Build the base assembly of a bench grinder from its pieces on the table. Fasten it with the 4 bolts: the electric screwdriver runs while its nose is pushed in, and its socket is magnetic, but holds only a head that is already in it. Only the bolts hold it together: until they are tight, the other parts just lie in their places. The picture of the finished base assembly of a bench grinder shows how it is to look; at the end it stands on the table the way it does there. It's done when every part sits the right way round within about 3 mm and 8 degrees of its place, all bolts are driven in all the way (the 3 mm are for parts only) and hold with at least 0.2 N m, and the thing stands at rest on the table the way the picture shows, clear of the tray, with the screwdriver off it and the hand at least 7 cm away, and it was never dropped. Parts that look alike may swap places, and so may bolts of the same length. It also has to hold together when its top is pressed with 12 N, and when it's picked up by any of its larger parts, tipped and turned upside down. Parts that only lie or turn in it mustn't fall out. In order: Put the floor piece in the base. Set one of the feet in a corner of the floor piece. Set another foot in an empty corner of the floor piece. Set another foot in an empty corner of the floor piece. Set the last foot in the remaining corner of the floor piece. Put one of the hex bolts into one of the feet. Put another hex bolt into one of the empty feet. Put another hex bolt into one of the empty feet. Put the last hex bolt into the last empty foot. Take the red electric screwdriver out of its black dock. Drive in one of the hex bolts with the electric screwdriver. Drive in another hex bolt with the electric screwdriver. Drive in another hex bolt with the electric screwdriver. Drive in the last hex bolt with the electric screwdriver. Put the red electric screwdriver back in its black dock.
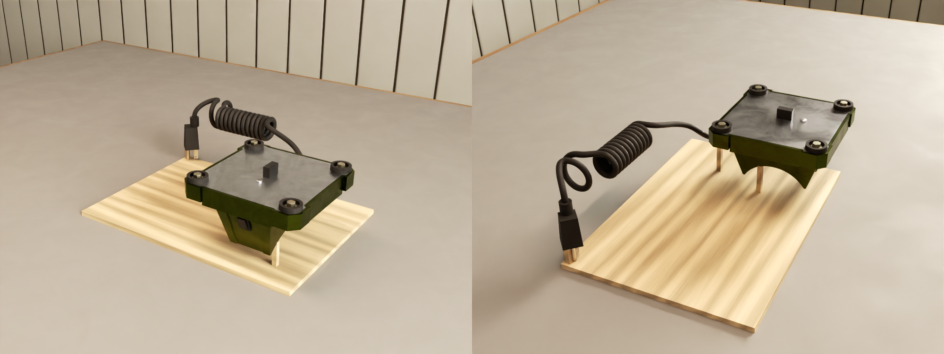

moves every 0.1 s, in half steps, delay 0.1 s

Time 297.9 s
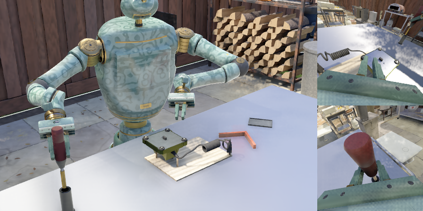C524 R423659515524558422405497469036e376643622 L517675617488535407401506515015e593644693

R501532503499502497500
R503544502
R503556502500500500500
R501558503
R499552504
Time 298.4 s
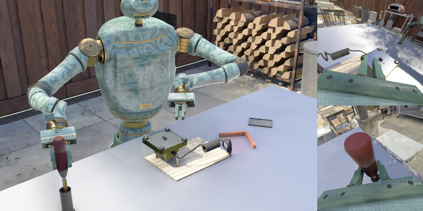C524 R424671515524558422405498470036e377649623 L517675617488535407401506515015e593644693

R499542504
R501534503
R499526502
R499516502
R501508503
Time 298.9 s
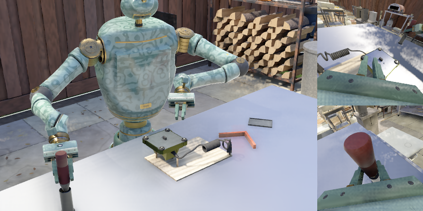C524 R423681515523558422405498470036e378653624 L517675617488535407401506515015e593644693

R501502503
hold
hold
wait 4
L501496503
L499488502
